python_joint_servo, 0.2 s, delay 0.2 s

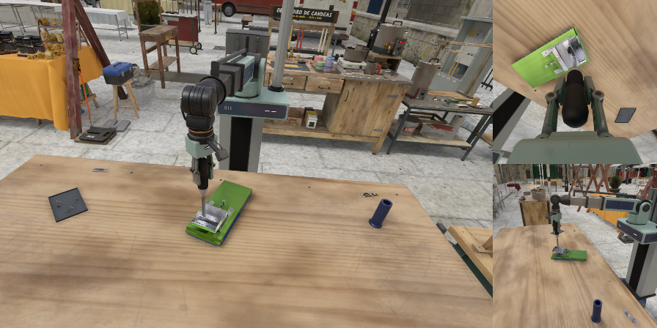R joints 9 95 96 96 1 -94 -53, 695 -102 232, 2 2 -100, 70 -72 0, 32. Torso joints 670. Base. Camera 1270 -1 686, -82 3 -57, -1 100 8
arm.servo_j([0.161, 1.662, 0.096, 0.096, 0.018, -1.638, -0.931])
arm.gripper.move(0.032)
torso.move(0.670)
base.move(0.000, 0.000, 0.000)

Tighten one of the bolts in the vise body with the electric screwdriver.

arm.servo_j([0.156, 1.660, 0.097, 0.097, 0.014, -1.640, -0.927])
arm.gripper.move(0.000)
